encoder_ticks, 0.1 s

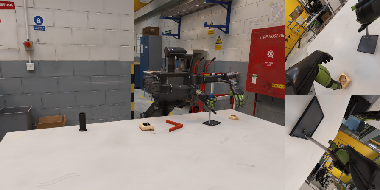R joints 90 17 -95 105 16 -76 3, 587 4 132, 85 -45 -27, 42 89 -16, 0, tips 67 95 79, 21 36 82, 5 29 70, -11 27 65, -27 39 74. L joints 101 67 -89 110 79 -66 32, 500 276 119, 0 1 -100, -97 26 0, 85, tips 15 3 125, 21 -97 125, 4 -97 125, -12 -98 122, -28 -97 106. Torso joints 244. Base. Camera 1661 -869 468, -92 34 -19, 34 94 1
3075,2243,964,3242,2229,1184,2086,0,67,95,79,21,36,82,5,29,70,-11,27,65,-27,39,74,3197,2809,1031,3305,2945,1295,2409,85,15,3,125,21,-97,125,4,-97,125,-12,-98,122,-28,-97,106,244,0,0,2048

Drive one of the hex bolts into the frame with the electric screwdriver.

3074,2241,961,3239,2229,1186,2087,0,65,96,80,21,36,77,5,30,64,-11,28,60,-27,40,72,3198,2808,1032,3303,2947,1294,2407,86,15,3,125,21,-97,125,4,-97,125,-12,-98,122,-28,-98,106,244,0,0,2048
